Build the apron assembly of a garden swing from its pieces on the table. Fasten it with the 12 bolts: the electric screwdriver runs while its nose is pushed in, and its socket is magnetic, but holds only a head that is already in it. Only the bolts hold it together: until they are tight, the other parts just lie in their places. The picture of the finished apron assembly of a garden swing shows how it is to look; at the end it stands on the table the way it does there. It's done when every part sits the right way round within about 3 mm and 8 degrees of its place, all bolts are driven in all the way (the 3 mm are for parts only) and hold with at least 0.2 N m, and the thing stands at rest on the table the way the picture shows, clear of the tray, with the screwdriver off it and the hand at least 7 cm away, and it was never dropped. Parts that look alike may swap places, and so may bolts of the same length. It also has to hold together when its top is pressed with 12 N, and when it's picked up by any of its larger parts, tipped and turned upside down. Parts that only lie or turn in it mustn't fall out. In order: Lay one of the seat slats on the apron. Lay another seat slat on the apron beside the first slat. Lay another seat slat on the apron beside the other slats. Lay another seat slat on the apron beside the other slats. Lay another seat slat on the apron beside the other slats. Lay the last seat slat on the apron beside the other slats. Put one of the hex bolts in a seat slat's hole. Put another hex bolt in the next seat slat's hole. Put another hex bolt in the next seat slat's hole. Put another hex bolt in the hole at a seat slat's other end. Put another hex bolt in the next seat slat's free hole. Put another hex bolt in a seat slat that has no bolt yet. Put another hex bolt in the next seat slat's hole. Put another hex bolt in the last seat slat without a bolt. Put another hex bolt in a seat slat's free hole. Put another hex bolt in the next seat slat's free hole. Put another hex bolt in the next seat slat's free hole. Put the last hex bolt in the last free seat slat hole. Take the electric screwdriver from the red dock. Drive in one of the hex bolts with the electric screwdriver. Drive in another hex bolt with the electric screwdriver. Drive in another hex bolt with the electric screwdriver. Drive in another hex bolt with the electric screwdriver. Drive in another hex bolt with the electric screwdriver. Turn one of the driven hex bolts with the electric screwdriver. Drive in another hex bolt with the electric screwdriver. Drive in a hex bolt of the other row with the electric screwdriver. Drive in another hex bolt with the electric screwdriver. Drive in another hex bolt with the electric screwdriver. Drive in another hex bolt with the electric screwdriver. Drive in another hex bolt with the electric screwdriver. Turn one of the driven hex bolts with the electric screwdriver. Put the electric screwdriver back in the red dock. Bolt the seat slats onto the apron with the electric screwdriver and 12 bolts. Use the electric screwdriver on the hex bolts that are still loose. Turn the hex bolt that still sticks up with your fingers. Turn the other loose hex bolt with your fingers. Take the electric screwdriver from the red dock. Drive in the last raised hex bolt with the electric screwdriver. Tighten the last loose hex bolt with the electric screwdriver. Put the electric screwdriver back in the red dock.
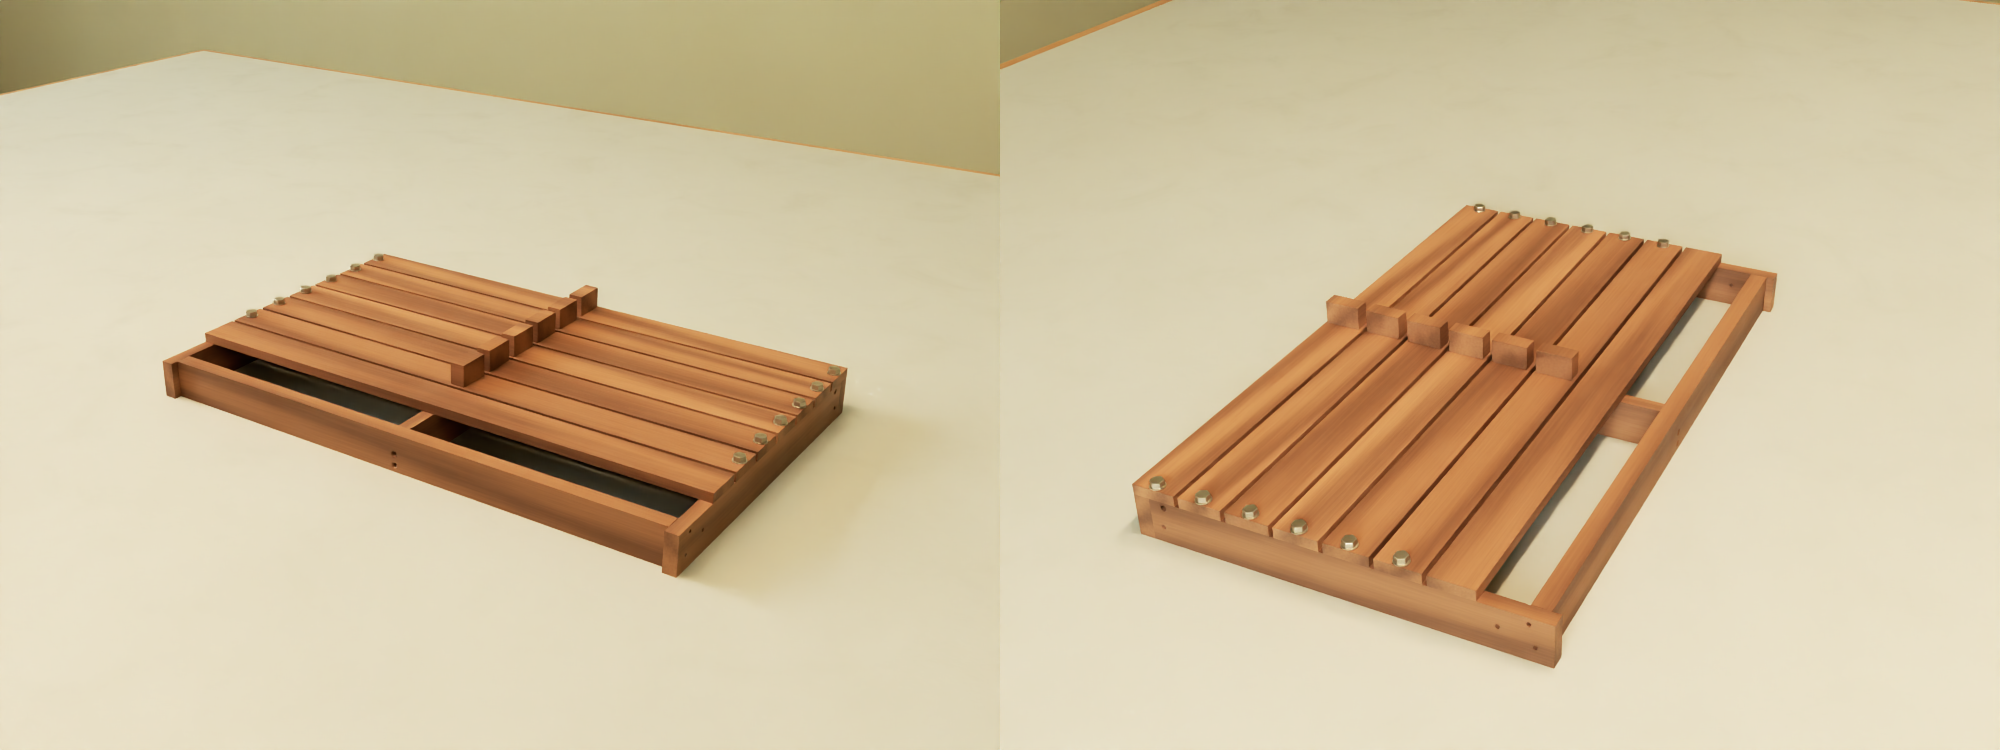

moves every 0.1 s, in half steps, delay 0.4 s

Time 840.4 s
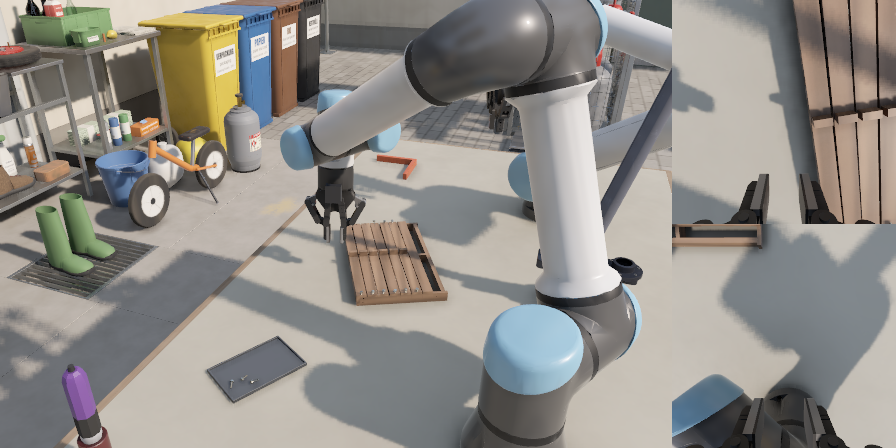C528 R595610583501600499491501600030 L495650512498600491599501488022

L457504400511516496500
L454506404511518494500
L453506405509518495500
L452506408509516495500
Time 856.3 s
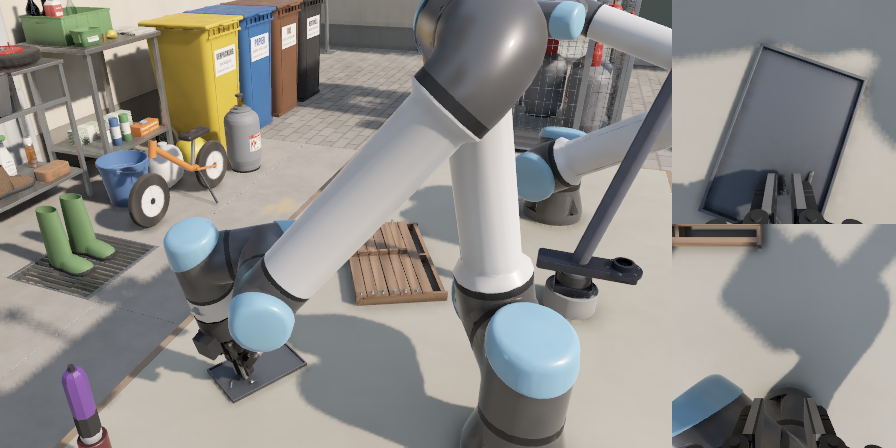C528 R595610583501600500491500600030 L459667433512597521585501447010

L495504503
hold
L498502501
hold
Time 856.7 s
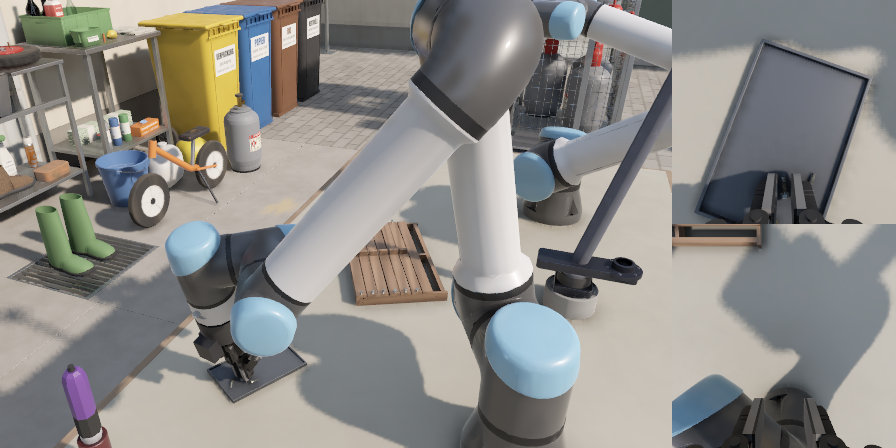C528 R595610583501600500491500600030 L459667433512597521585501447010

hold
hold
hold
hold
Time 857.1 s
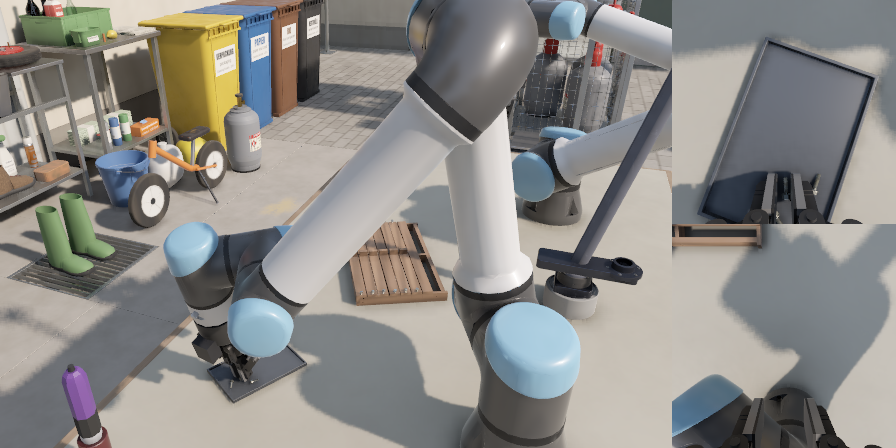C528 R595610583501600500491500600030 L458668434512597521585501447010

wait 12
L501500502
hold
hold
L500502500
hold
L500502500
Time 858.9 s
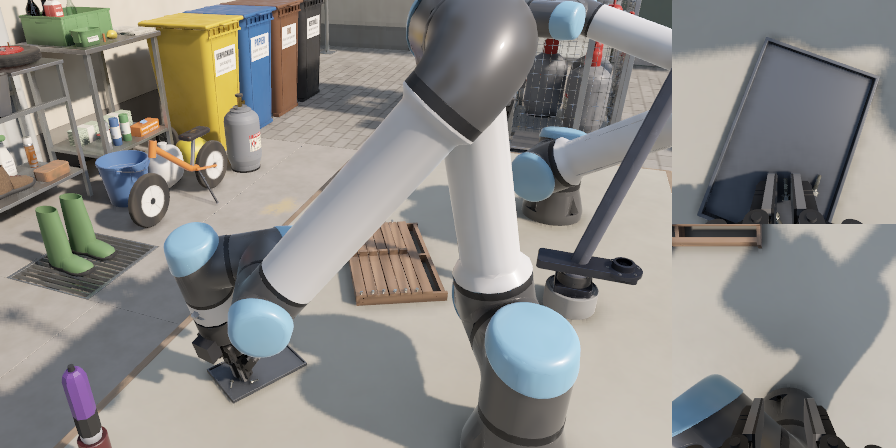C528 R595610583501600500491500600030 L458668434512597521585501447010

L500504500
hold
L500500500
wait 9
L500498500
hold
L500500500500500500490
L500500500
hold
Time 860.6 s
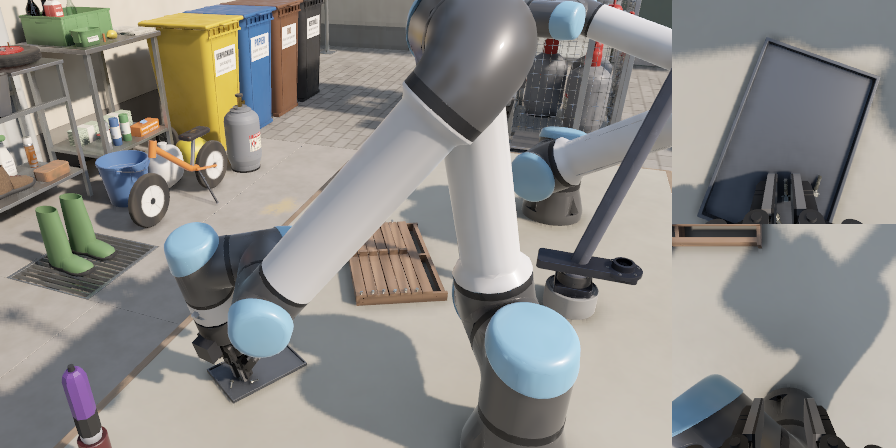C528 R595610583501600500491500600030 L458668434512597521585501447010

hold
hold
hold
hold
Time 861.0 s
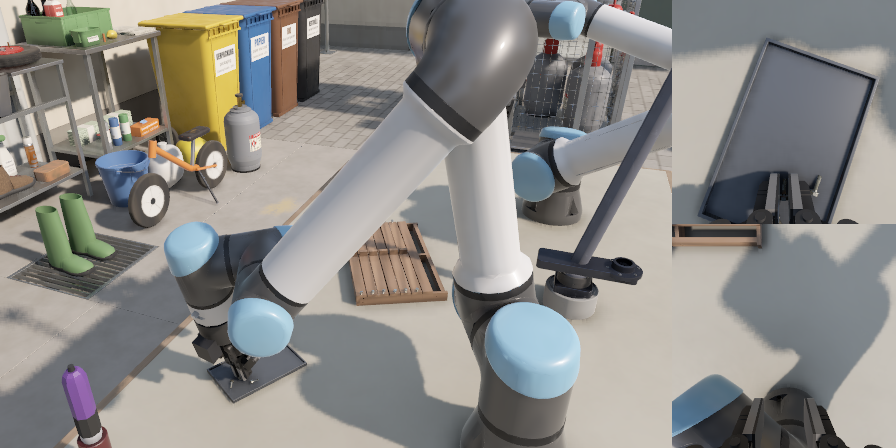C528 R595610583501600500491500600030 L458668434512597521585501447006

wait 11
L500494500
L500488500500498500500
L502486504500486500500
L504490507500474500500
L507494508500468500500
L507498508500466500500
L507500508500466500500
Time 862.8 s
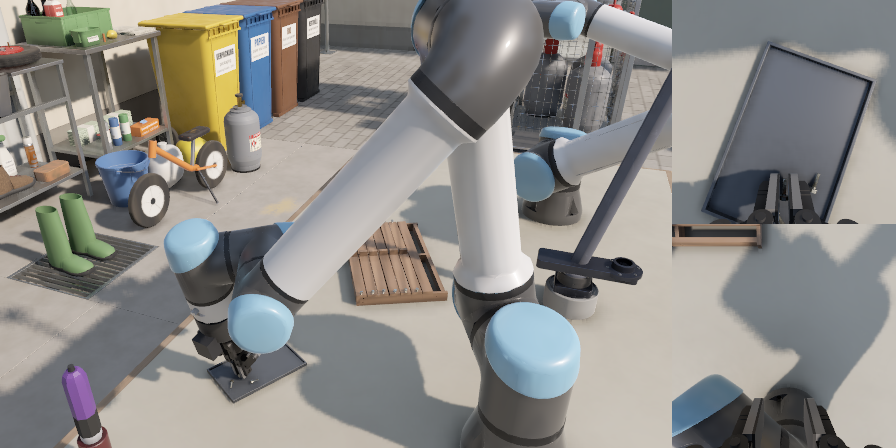C528 R595610583501600500491500600030 L458666434511597521587501451006

L507500508500466500500
L507500508500466500500
L506500506501468502500
L505506504500478500500
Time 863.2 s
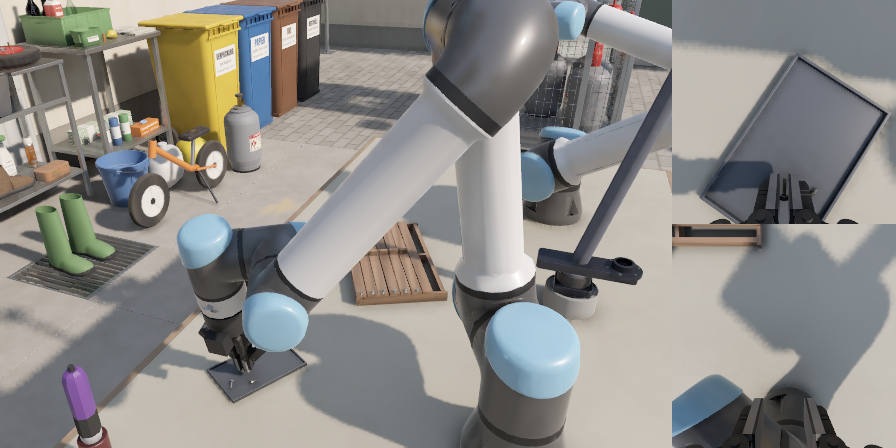C528 R595610583501600500491500600030 L460665436506597523597501474006

L501512502500492500500
L500514500
L500510500500500500514
L500504500500500500506
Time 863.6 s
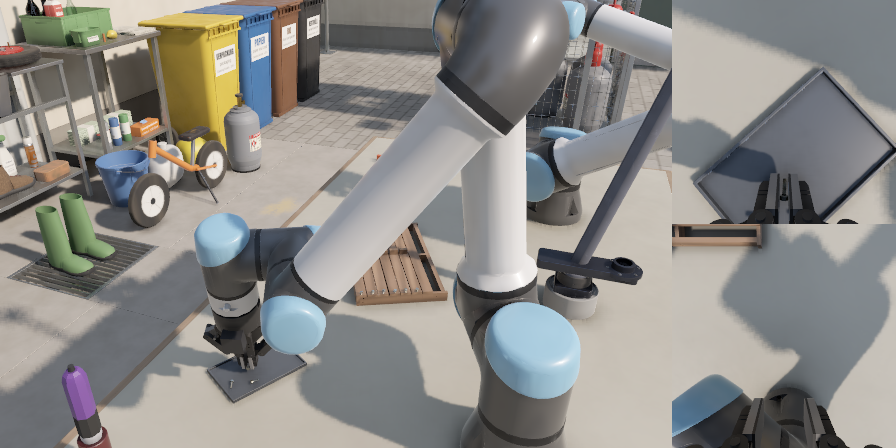C528 R595610583501600500491500600030 L461666437500597524600501497006

hold
hold
hold
hold
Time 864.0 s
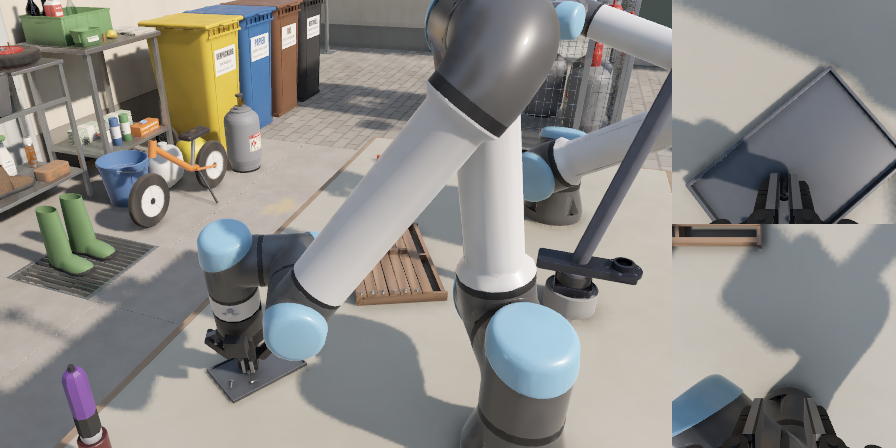C528 R595610583501600500491500600030 L461668437500597524600501497012

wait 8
L500498500504500500500
L501492502518500499500
L501484502530500500510
L499480503537498500500
L500482500538498499500
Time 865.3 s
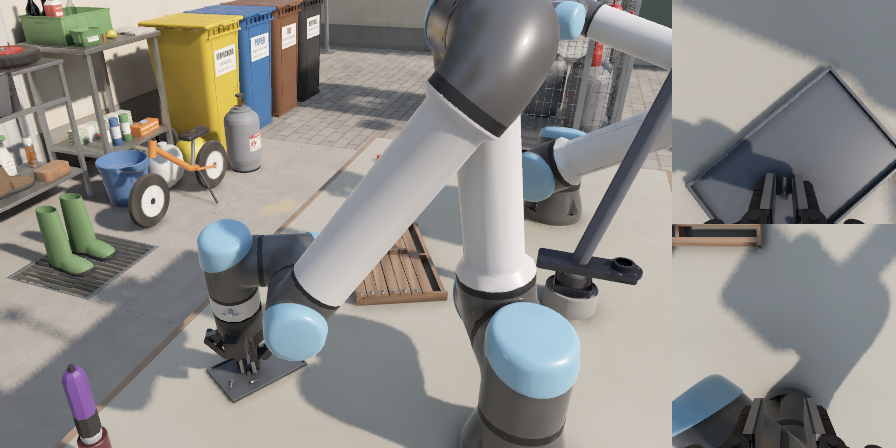C528 R595610583501600500491500600030 L461668437500597525600501497012

L500488496539500497500
L498492492540500498500
L499492489540500498500
L500494488538500499500
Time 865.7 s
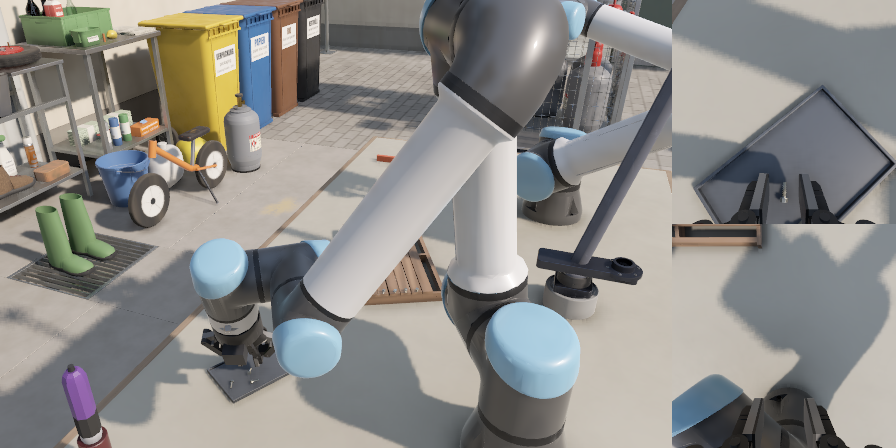C528 R595610583501600500492501600030 L461664438500588548600501498022

L500496488538498499500
L501502490539500497500
L499510494538500498500
L499514498531500499500
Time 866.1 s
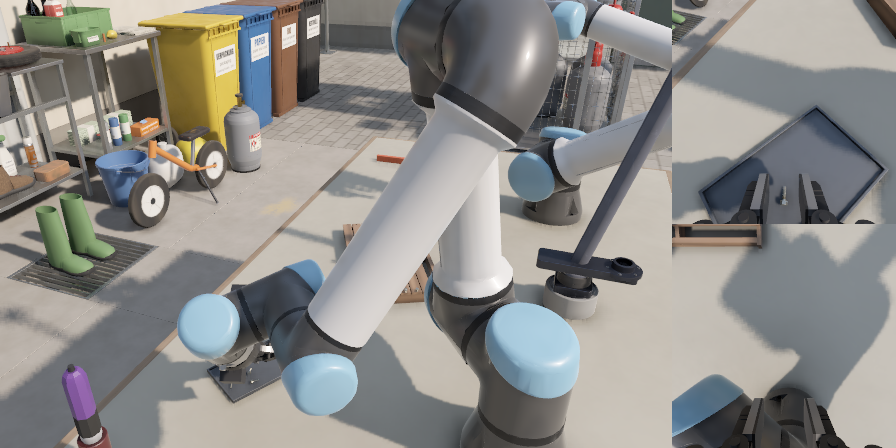C528 R595610583500600499491501600030 L461662436500570571600501498022

L499508498516500500500
hold
L500500500
hold
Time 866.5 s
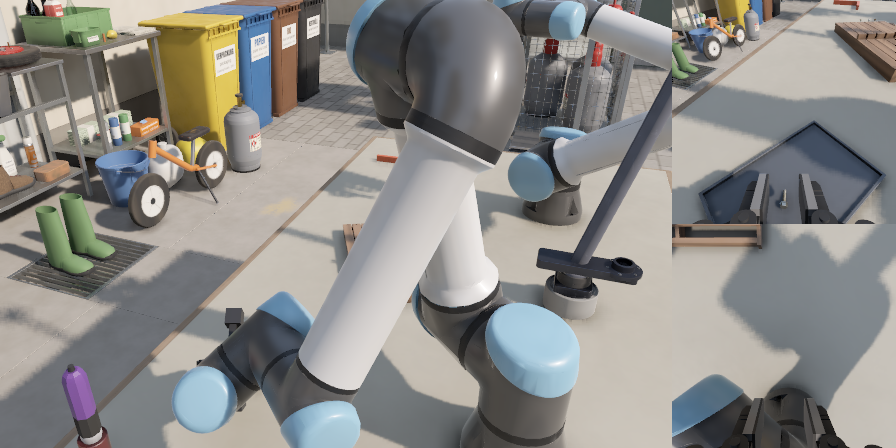C528 R595610583500600499491501600030 L461663434500549587600500499022

hold
hold
hold
hold
hold
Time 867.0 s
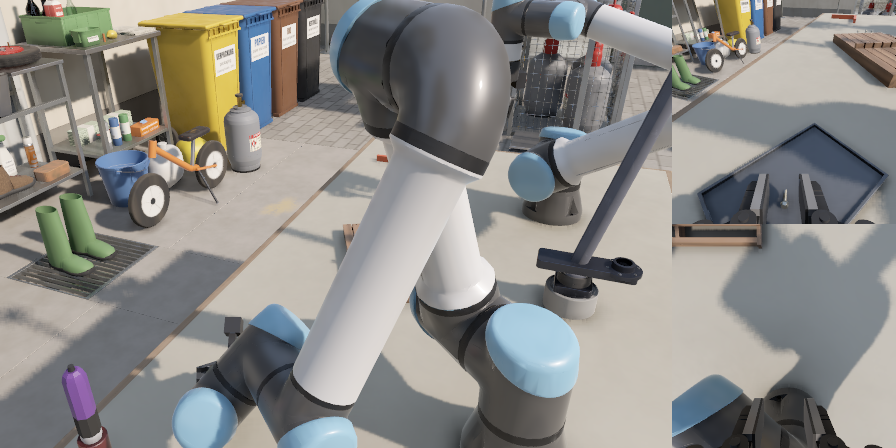C528 R595610583501600500491500600030 L461664434500547588600500499022

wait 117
L500502500502502499488
L501510502502504499500
L499514503502506499500
L498514501502508499500
L500512500
L501510502
L500506500
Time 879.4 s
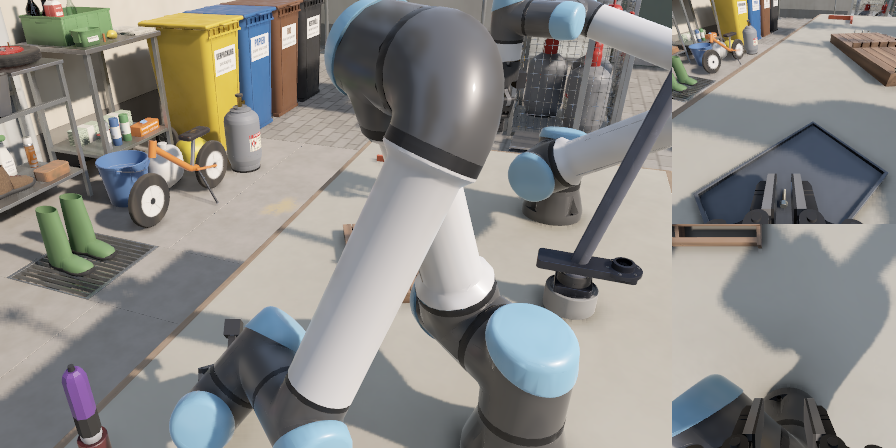C528 R595610583501600500491500600030 L461666435503546589600500497010

hold
hold
hold
hold
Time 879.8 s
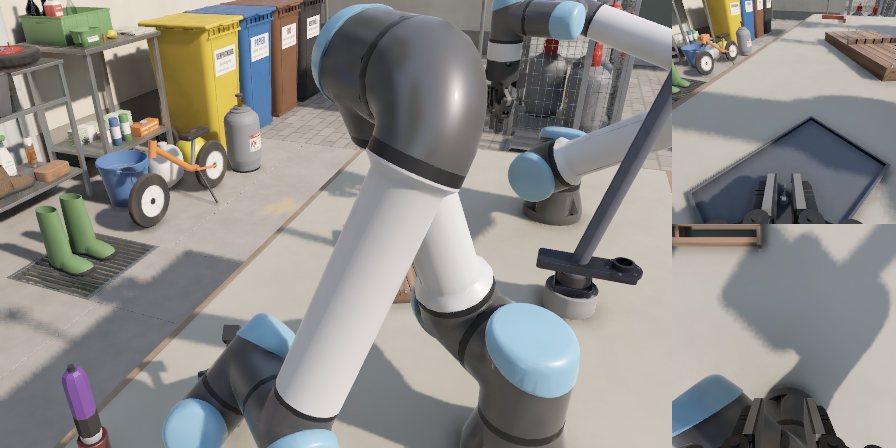C528 R595610583501600500491500600030 L461668435505546589600500494010

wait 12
L500502500
L500504500
L500504500
hold
L500502500500500500495
L500502500500500500495
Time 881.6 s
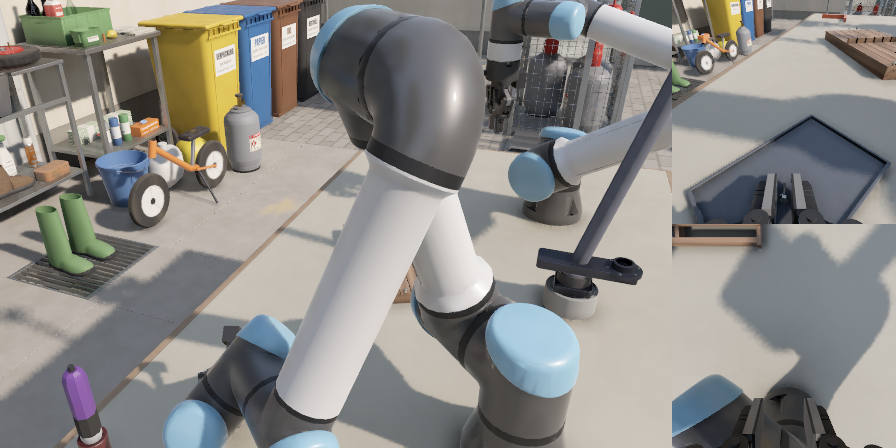C528 R595610583501600500491500600030 L461668435505546589600500494010

hold
hold
hold
hold
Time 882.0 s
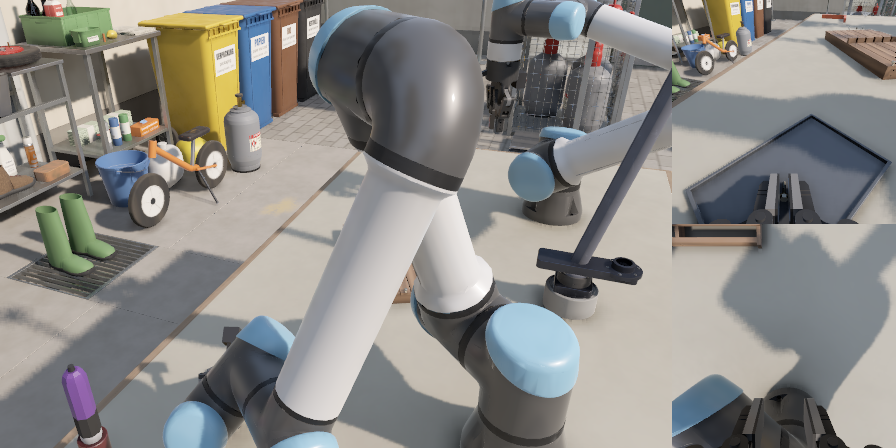C528 R595610583501600500491500600030 L461668435505546589600500494006

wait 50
L501486502
L501462506
L509446525496500500500
L524446553491500500500
L535458577482498501500
L538470586476496502500
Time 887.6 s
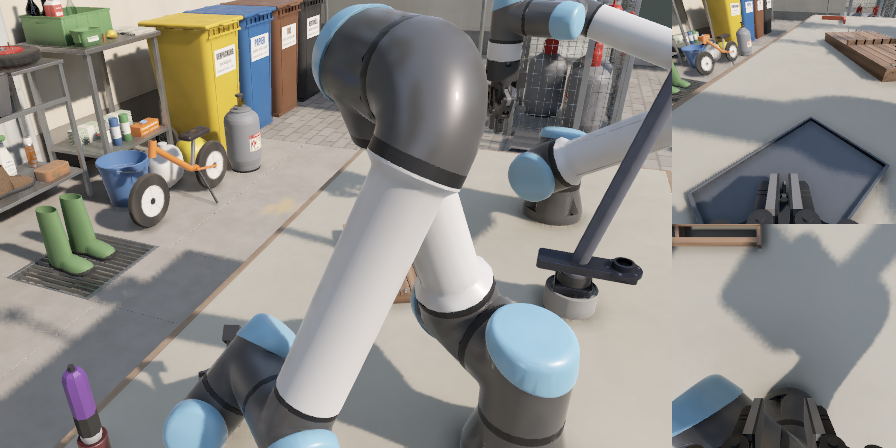C528 R595610583501600500491500600030 L461665435505546589600500494006

L540478594471494502500
L539484597470494500500
L539488600469494501500
L536492594469494501500
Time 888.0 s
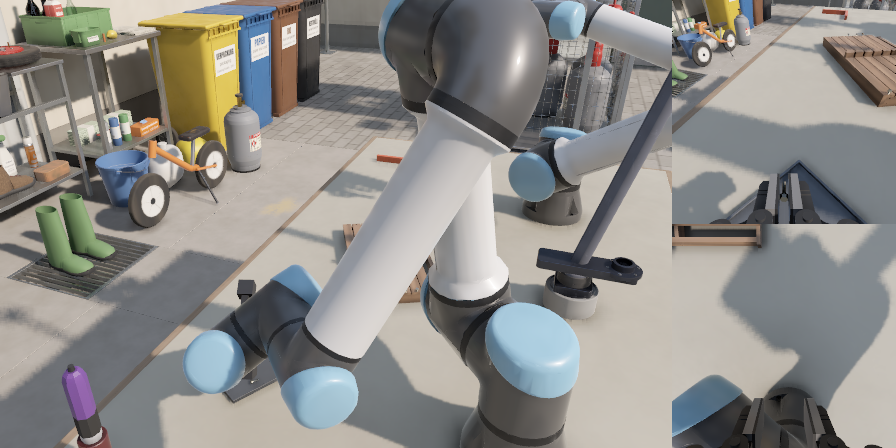C528 R595610583501600500491500600030 L467655450504557582600500496006

L536492594469494501500
L537490596470494500500
L537488596470494500500
L538488593469494501500
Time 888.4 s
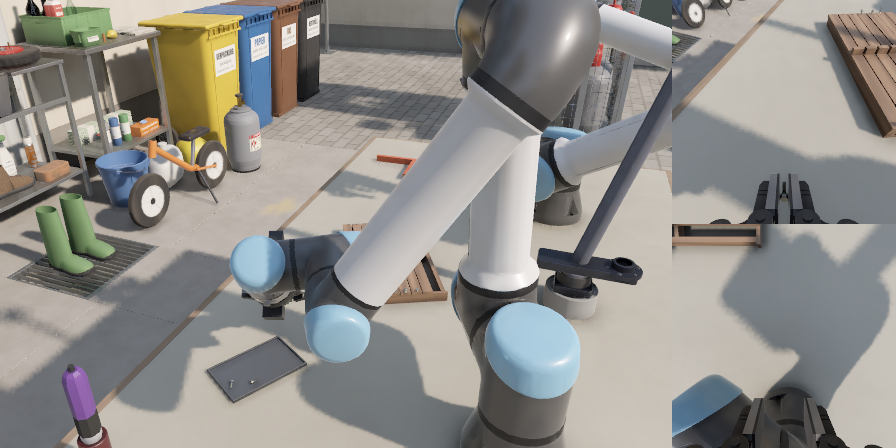C528 R595610583501600500491500600030 L476653471501575567600499500006

L539490593469494501500
L542494593470496498500
L545494594470496498500
L543494591470494498500
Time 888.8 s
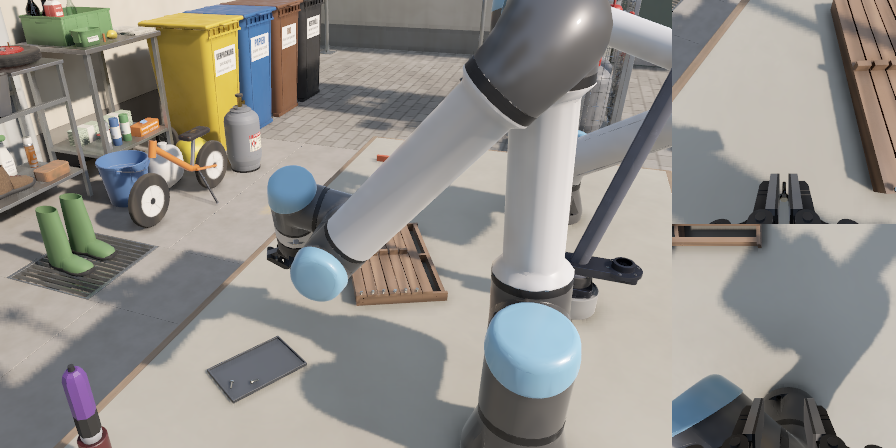C528 R595610583501600500491500600030 L484650492499588547600499504006

L542492593470494498500
L541494596469496497500
L541494596469496497500
L543496595469496497500
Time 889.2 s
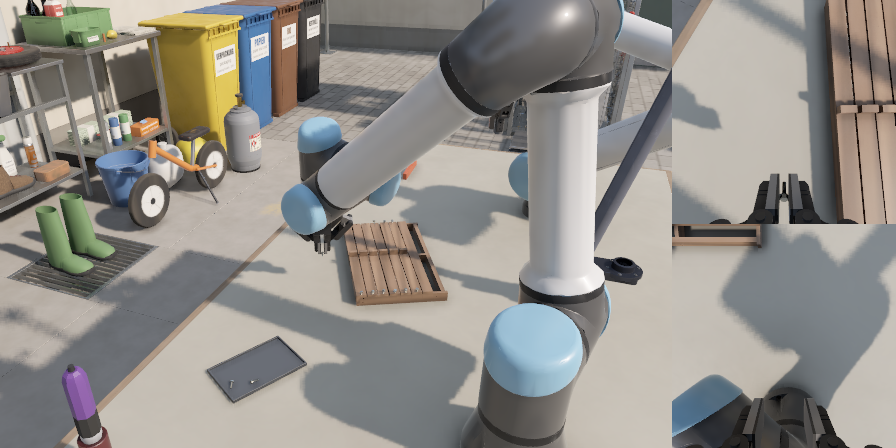C528 R595610583501600500491500600030 L493649512498597525600500508006

L542498593470494496500
L542500593470494496500
L539502593470496496500
L538506595472496495500
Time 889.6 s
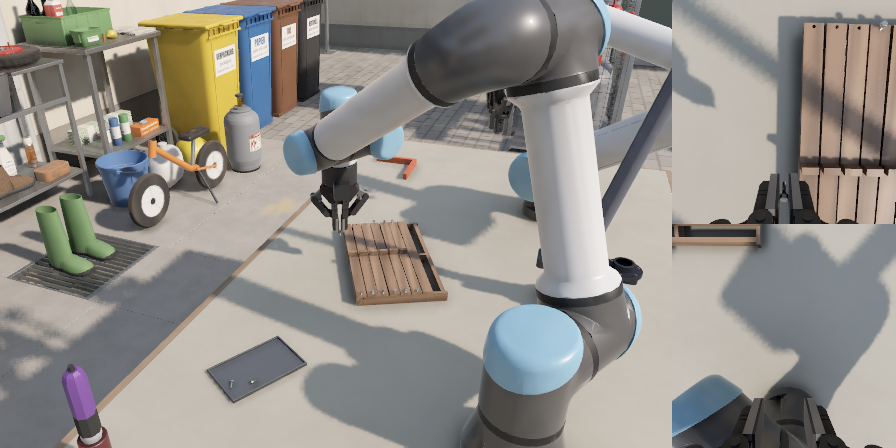C528 R595610583501600500491500600030 L502648532500600501599500511006

L536516594477496496500
L532524587485498497500
L522534561492498498500
L509544529
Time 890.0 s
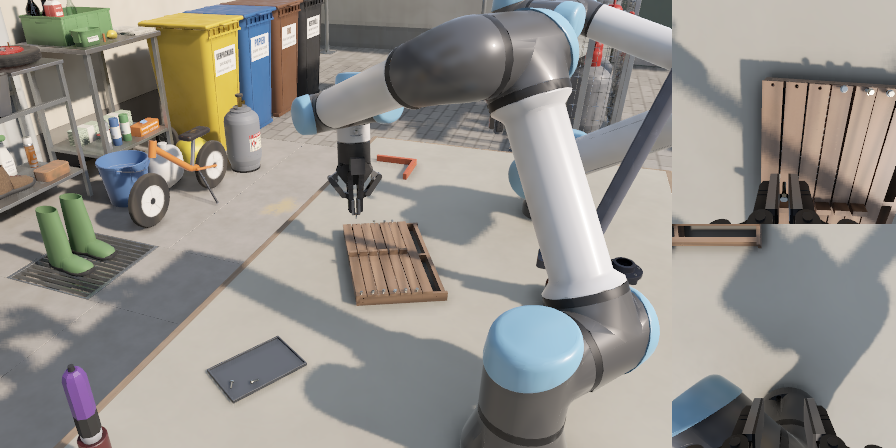C528 R595610583501600500491500600030 L511648553503598478599500515006

L499536507
L498518501
hold
hold
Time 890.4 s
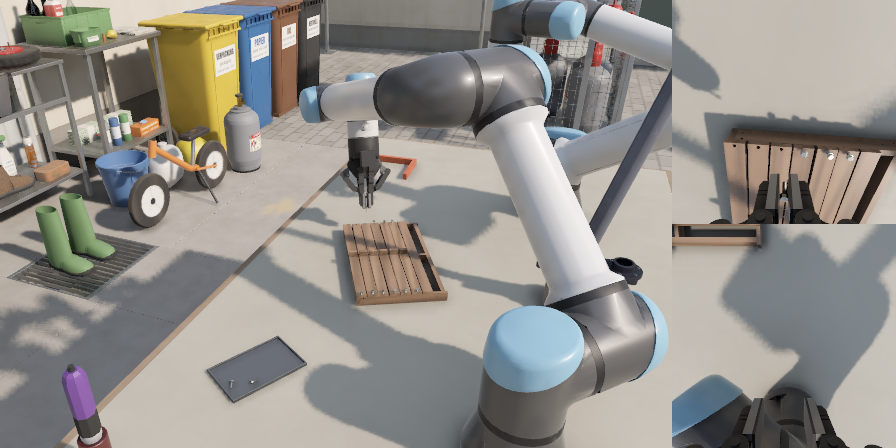C528 R595610583501600500491500600030 L516655566505595470599500517006

hold
hold
hold
hold
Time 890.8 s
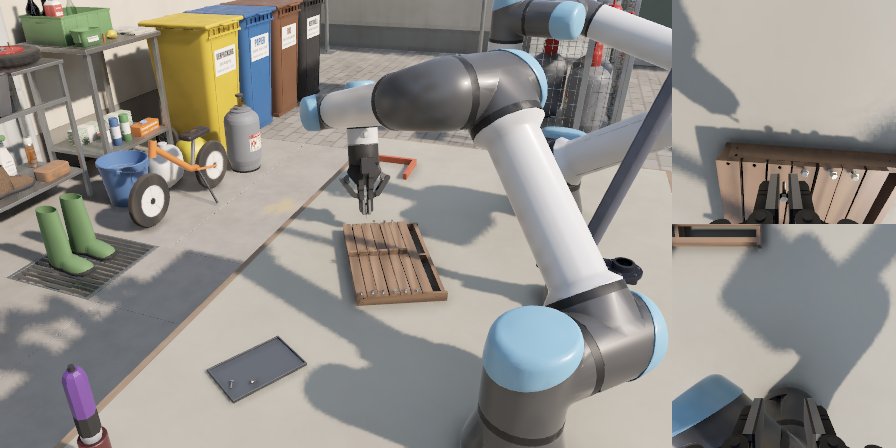C528 R595610583501600500492500600030 L516657567505596471599500517006

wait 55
L499502498
L497508499
L496514500
L496514500
L497512499
L499508498
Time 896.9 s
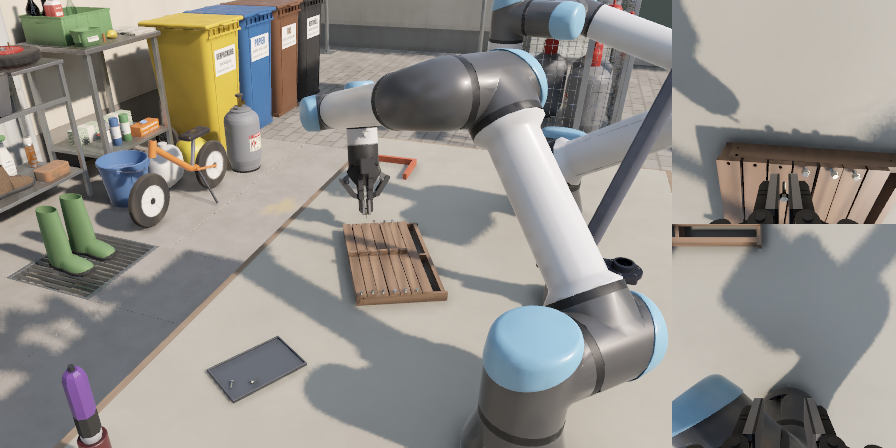C528 R595610583501600500491500600030 L516658566505596471599500517006

L499506498
hold
L500502500
hold
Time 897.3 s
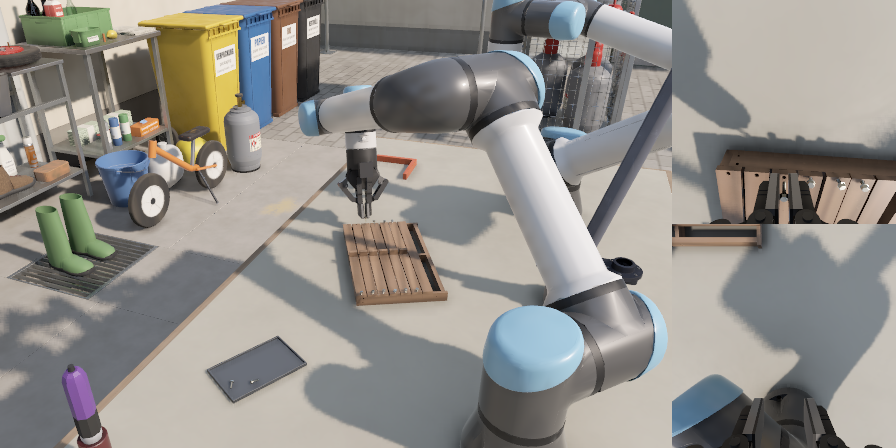C528 R595610583501600500491500600030 L515661566505596471599500517006

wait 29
L500504500
L500510500
L501510502
L501508502
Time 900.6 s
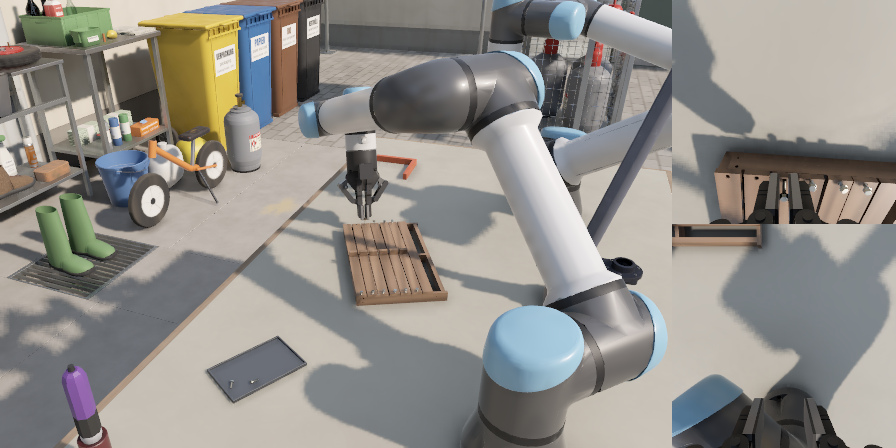C528 R595610583501600500491500600030 L515661566505596471599500517006

L501504502
L500506500
hold
hold
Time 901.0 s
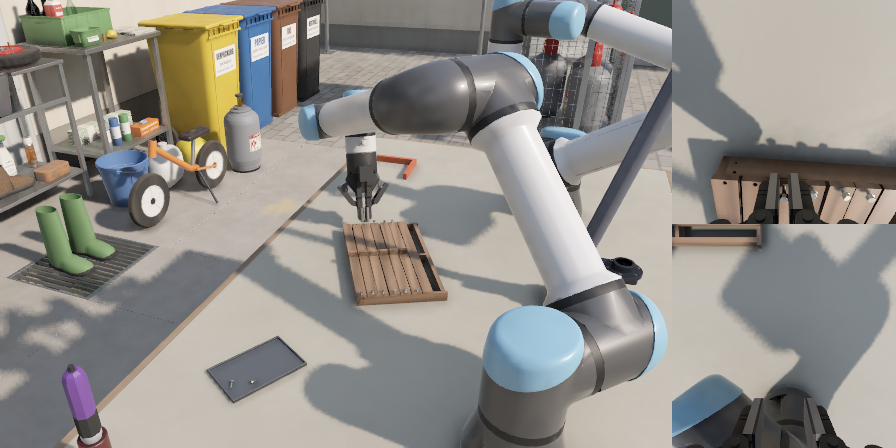C528 R595610583501600500491500600030 L515663566505596471599500517006

hold
hold
hold
hold
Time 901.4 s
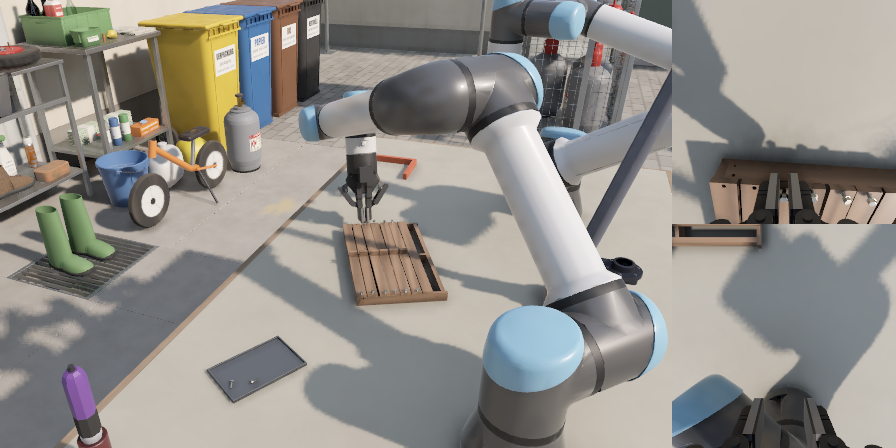C528 R595610583501600500491500600030 L515663566505596471599500517006

hold
hold
hold
hold
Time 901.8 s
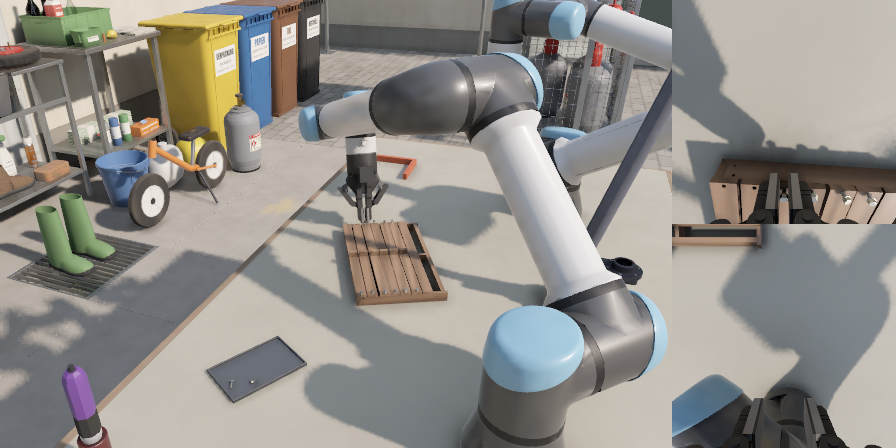C528 R595610583501600500491500600030 L515663566505596471599500517006

hold
hold
hold
L500502500
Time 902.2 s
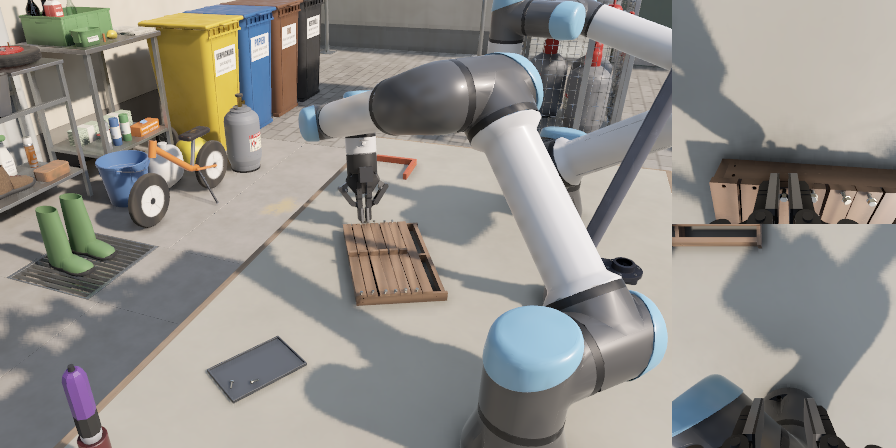C528 R595610583501600500491500600030 L515663566505596471599500517006

hold
L500500500
L500500500500500500504
hold
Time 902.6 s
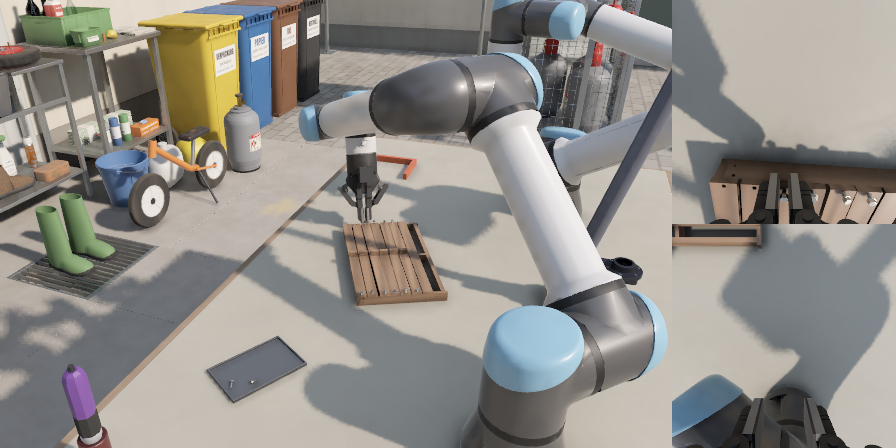C528 R595610583501600500491500600030 L515663566505596471599500517006

hold
hold
hold
hold
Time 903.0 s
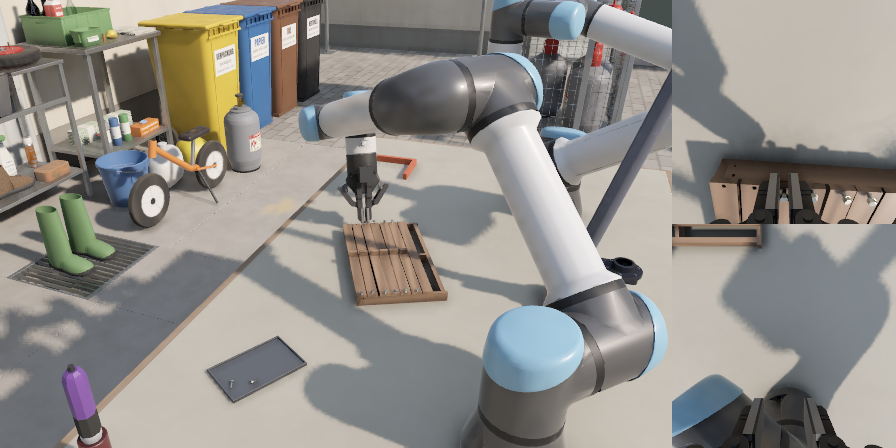C528 R595610583501600500491500600030 L515663566505596471599500517010

hold
hold
hold
hold
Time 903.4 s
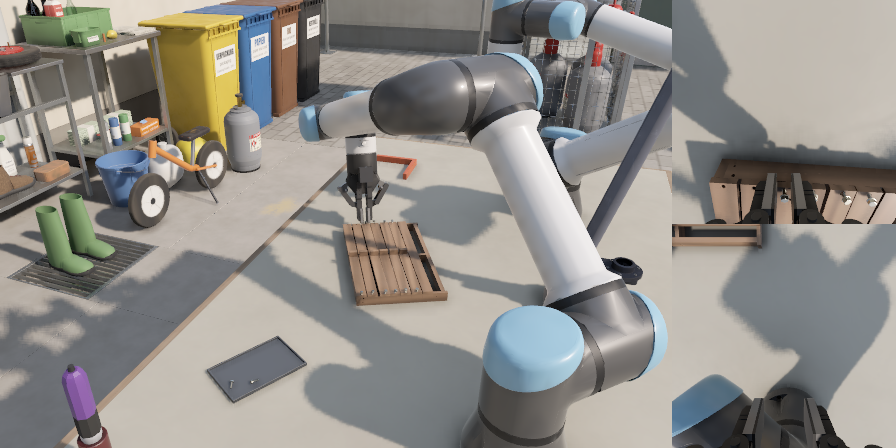C528 R595610583501600500491500600030 L515663566505596471599500517010

hold
hold
hold
hold
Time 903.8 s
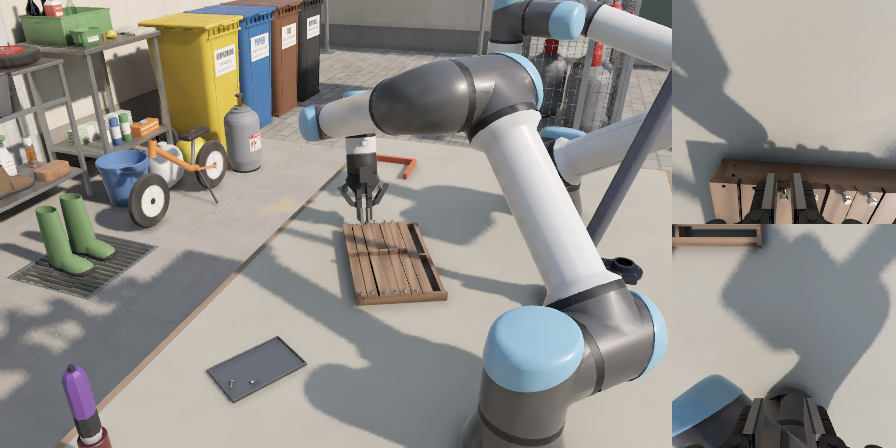C528 R595610583501600500491500600030 L515663566505596471599500517010

hold
hold
hold
hold
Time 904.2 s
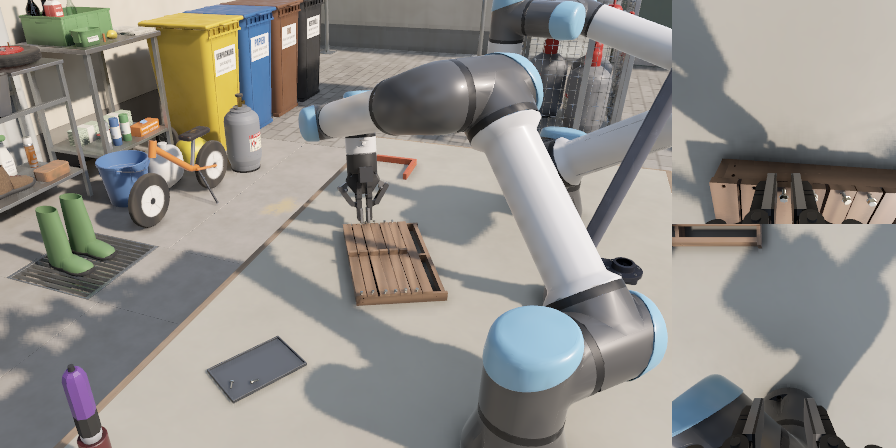C528 R595610583501600500491500600030 L515663566505596471599500517010

hold
hold
hold
hold
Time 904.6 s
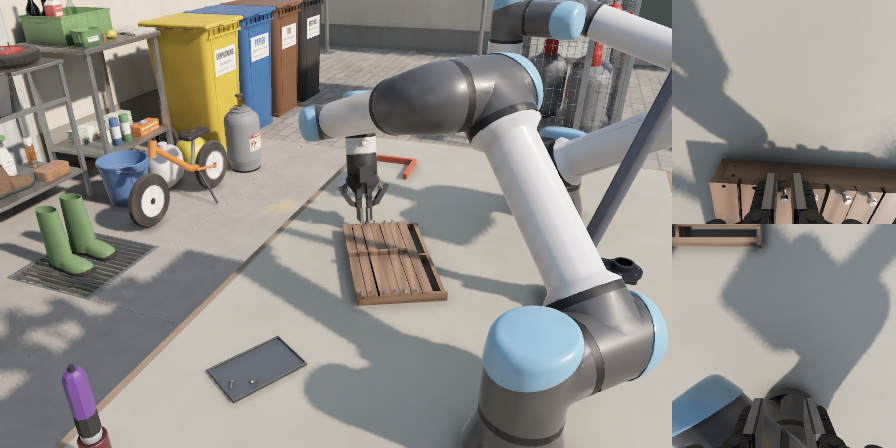C528 R595610583501600500491500600030 L515663566505596471599500517010

hold
hold
hold
hold
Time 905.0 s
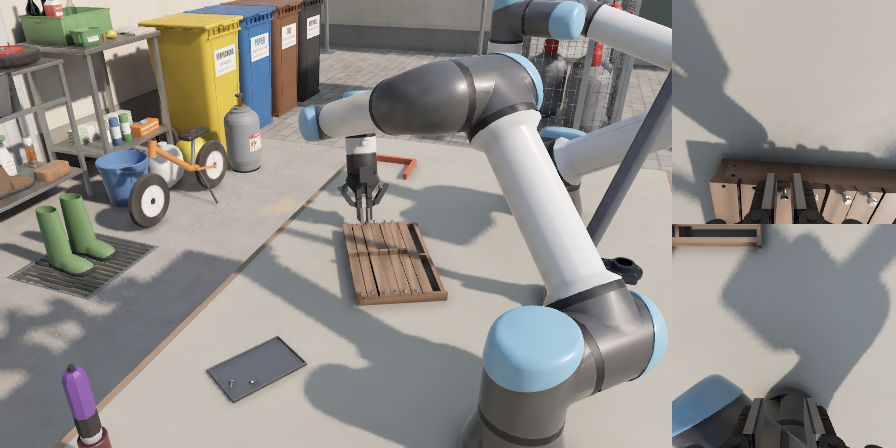C528 R595610583501600500491500600030 L515663566505596471599500517010

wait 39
L500498500
L498478496
L497456490500502500500
L486448467503510501500
L475458441507520501500
L470470437512526500500
L475482441513532499500
L478490448513534499500
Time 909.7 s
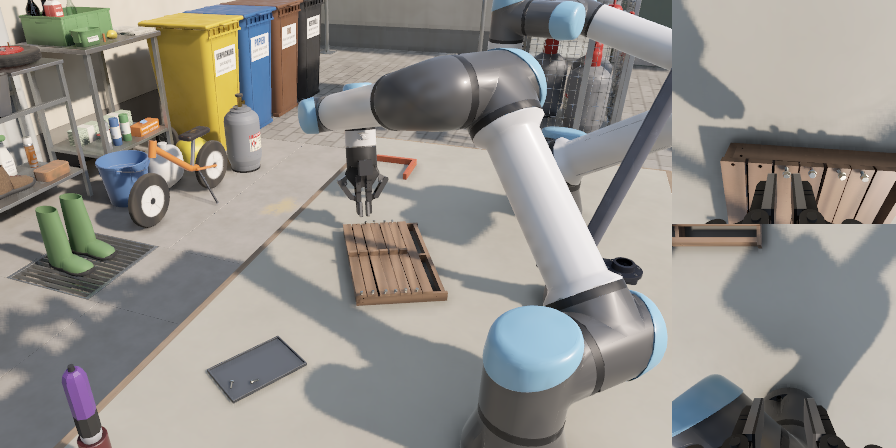C528 R595610583501600500491500600030 L514656563504596472599500514010

L482492455513534499500
L481494458513536499500
L482496459514536497512
L480498459513534495500
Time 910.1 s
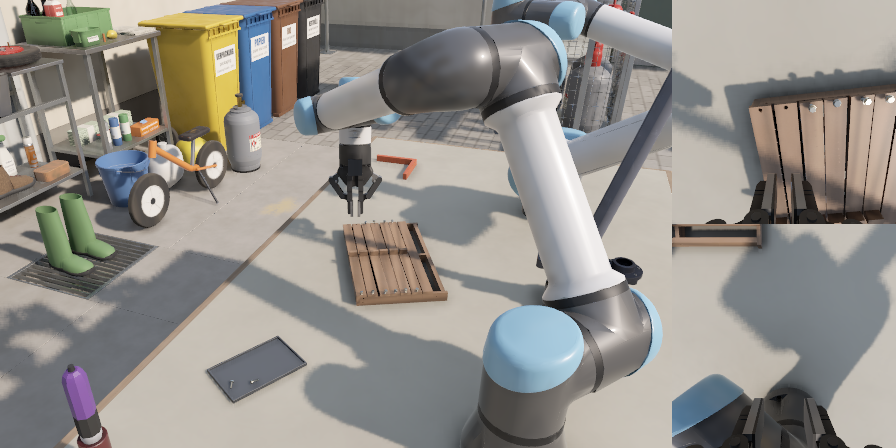C528 R595610583501600499492501600030 L508651550499598481600499491010

L480500459513534495500
L480500459513534495500
L479498457512534493500
L479498457511534492500
